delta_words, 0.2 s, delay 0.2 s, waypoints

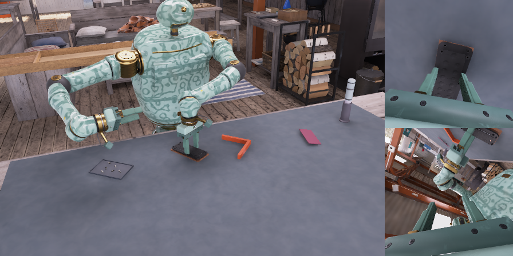R -228 512 1100, 88 0 48, -34 71 62, 57. L -38 716 1176, 1 100 1, -65 1 -76, 47. Base. Camera 1503, -2 47 88, 100 5 0

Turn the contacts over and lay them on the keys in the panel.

R right 0 tipnear 1 L down 2 tipnear 1 tipleft 1 open 14 B500500500
